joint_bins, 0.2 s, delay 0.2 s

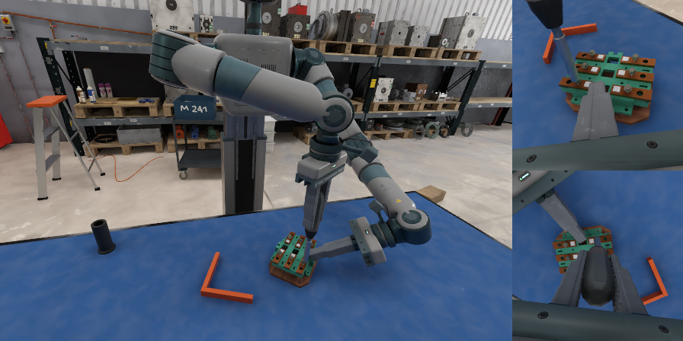R joints 92 9 -105 75 -84 76 34, 671 7 203, 0 0 -100, 51 -86 0, 31. L joints 47 12 -33 42 -89 93 -101, 651 44 62, -30 -82 -49, -94 35 -1, 0. Torso joints 776. Base. Camera 1069 -253 551, -86 24 -44, 25 97 4

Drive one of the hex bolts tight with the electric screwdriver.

125 128 127 127 126 126 127 42 128 128 128 127 128 128 127 0 128 128 128 128
